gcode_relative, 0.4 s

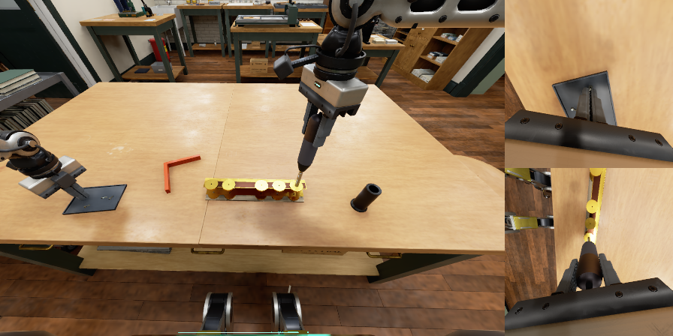R 414 -131 249, 0 0 -100, 95 30 0, 37. L 412 540 15, 0 0 -100, 93 -37 0, 2. Base. Head 0 48. Camera 119 -1 470, 67 0 -74, 0 -100 0

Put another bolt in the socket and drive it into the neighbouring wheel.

T1 G91 G1 X-0.4 Y-0.3 Z1.5 A0.0 B0.1 C0.2 S26.8
T2 G91 G1 X0.0 Y0.0 Z0.5 A0.0 B0.0 C0.0 S0.0
